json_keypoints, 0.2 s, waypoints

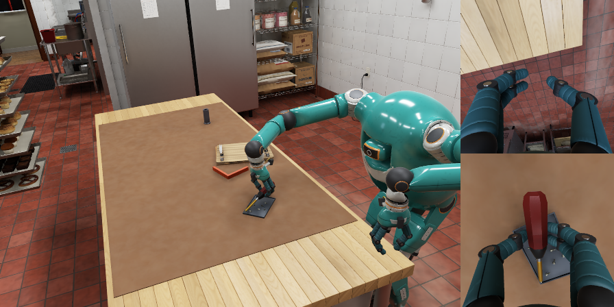R 572 -171 808, -22 -13 -97, -41 91 -3, 24, tips 0 -21 145, 12 20 146, -12 21 146. L 410 399 893, 0 0 -100, -96 27 0, 29, tips 0 24 145, 12 -22 146, -12 -23 146. Base. Camera 1092 1060 1669, -26 -85 -45, -94 33 -7
{"right": {"points": [597.7, -154.7, 924.5, 580.9, -191.0, 809.2, 562.7, -150.6, 807.7], "thumb": [0.0, -20.9, 144.9], "index": [11.5, 20.5, 146.3], "middle": [-11.5, 20.6, 146.4]}, "left": {"points": [409.8, 398.7, 1013.1, 386.6, 405.4, 893.1, 434.0, 392.0, 893.2], "thumb": [0.0, 23.9, 145.5], "index": [11.5, -22.3, 146.4], "middle": [-11.5, -22.7, 146.4]}, "base": [0.0, 0.0, 0.000]}

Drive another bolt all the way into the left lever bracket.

{"right": {"points": [598.0, -155.0, 925.1, 578.1, -184.5, 809.5, 566.0, -157.6, 808.5], "thumb": [0.0, 1.0, 135.1], "index": [11.5, 2.8, 139.3], "middle": [-11.5, 1.9, 139.4]}, "left": {"points": [410.1, 398.7, 1013.2, 386.6, 405.1, 893.2, 434.1, 391.7, 893.3], "thumb": [0.0, 23.8, 145.5], "index": [11.5, -23.2, 146.3], "middle": [-11.5, -22.8, 146.4]}, "base": [0.1, 0.0, 0.000]}
